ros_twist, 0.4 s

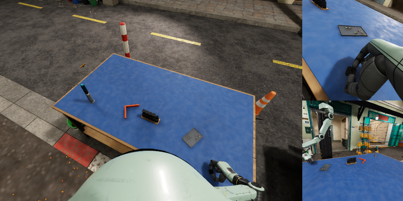R 212 -423 15, 3 34 -94, 100 -7 0, 11, tips 23 35 129, 24 76 131, 8 54 77, -13 51 68. Base. Camera 104 -9 989, 61 -6 -79, -10 -100 0

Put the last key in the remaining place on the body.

twist: {linear: {x: 0.083, y: 0.058, z: 0.121}, angular: {x: 0.03, y: 0.02, z: -0.10}}
gripper: {position: 0.007}
thumb: {thumb_x: 0.000, thumb_y: 0.000, thumb_z: 0.000}
index: {index_x: 0.000, index_y: 0.000, index_z: 0.000}
middle: {middle_x: 0.000, middle_y: 0.000, middle_z: 0.000}
ring: {ring_x: 0.000, ring_y: 0.000, ring_z: 0.000}
cmd_vel: {linear: {x: 0.000, y: 0.000}, angular: {z: 0.000}}
